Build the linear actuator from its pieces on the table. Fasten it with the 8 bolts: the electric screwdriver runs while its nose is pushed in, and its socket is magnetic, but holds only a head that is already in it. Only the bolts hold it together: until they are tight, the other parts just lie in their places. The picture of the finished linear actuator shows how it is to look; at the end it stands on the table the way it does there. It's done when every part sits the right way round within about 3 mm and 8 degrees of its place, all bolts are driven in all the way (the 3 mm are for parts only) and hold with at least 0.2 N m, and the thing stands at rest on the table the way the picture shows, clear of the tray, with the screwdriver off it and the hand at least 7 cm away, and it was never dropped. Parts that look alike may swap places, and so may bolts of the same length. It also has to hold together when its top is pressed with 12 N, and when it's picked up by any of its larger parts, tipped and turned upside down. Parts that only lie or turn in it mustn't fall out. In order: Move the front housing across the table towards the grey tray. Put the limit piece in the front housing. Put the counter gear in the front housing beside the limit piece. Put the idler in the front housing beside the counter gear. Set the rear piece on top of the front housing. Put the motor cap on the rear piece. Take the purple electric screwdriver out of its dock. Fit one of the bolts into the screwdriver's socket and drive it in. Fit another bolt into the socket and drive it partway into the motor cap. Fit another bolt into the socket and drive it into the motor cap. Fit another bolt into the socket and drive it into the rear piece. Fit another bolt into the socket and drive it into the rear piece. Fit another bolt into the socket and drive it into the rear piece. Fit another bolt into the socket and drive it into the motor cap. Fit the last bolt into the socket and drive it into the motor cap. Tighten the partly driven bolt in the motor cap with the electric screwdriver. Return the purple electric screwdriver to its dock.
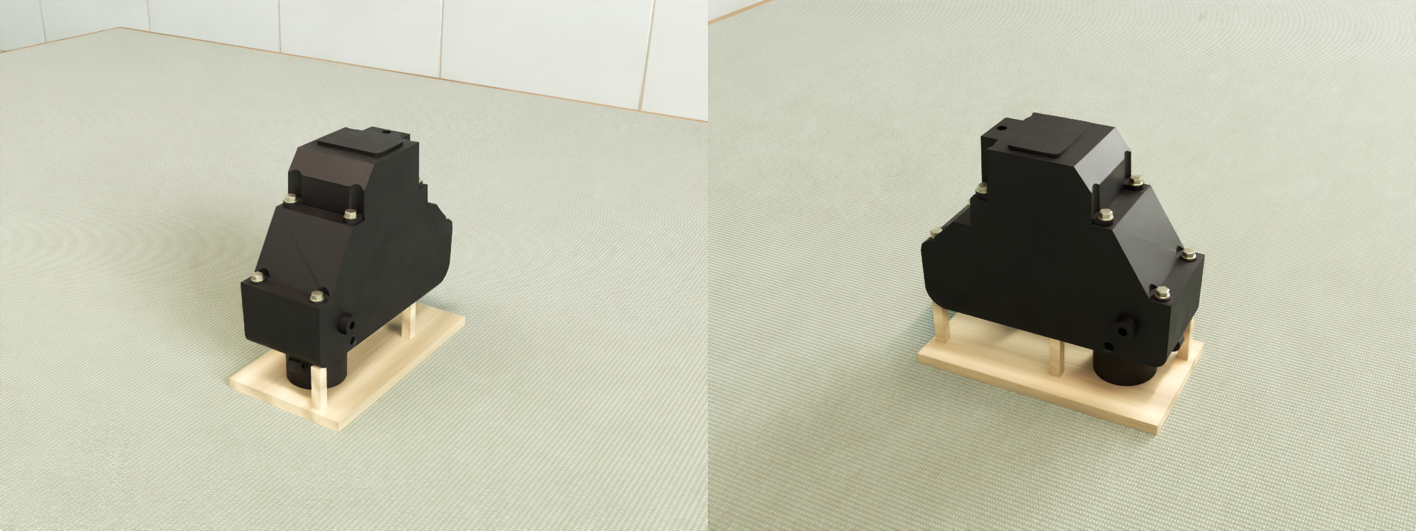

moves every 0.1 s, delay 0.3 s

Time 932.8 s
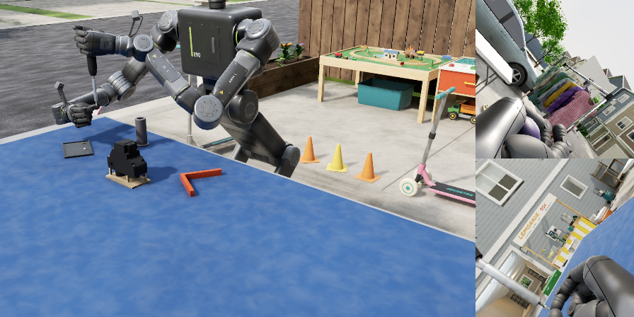C521 R380615664597481485483492402000t518541606i519553607m507544569r490541562l478540555e379621760 L365556672412489546544513589000t535437603i520464569m505465569r491469565l478468559e473615647

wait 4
Lr498490490
hold
hold
Lr499490490
hold
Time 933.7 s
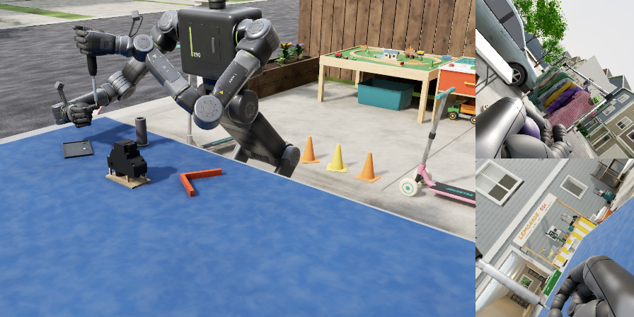C521 R380615664597481485483492402000t518541606i519553607m507544569r490541562l478540555e379621760 L365556672412489546544513589000t535437603i520464569m505465569r491469565l478468559e473615647

Lm501490492
hold
hold
Lm500490492l499490488
hold
Lr500490490
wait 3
Li502491486
